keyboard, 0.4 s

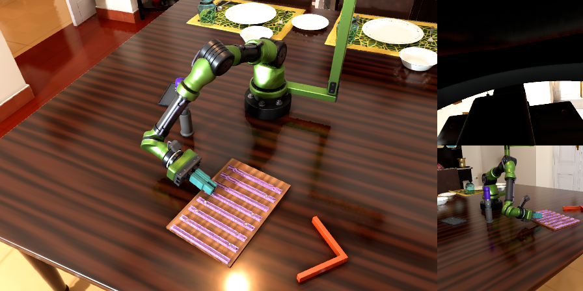R -57 784 680, 77 32 -55, 58 0 81, 5. Camera 819, -3 68 74, 100 4 0

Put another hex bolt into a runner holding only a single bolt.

> f3 x1
